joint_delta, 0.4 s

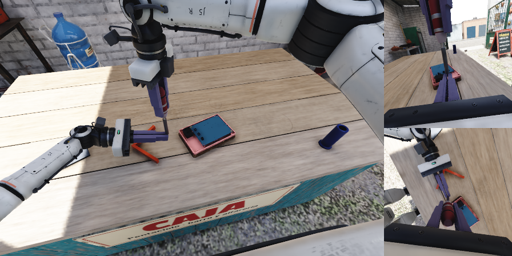R joints 102 6 -97 67 -77 89 0, 520 2 223, 1 0 -100, 87 -49 1, 30. L joints 46 29 -60 62 -43 61 -98, 520 11 88, -1 -98 -22, -100 1 0, 3. Torso joints 349. Base. Camera 146 -15 555, 64 -13 -76, -20 -98 0

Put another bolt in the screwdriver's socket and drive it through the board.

R495503509500498504405471 L499500500499501500499497 B500500500
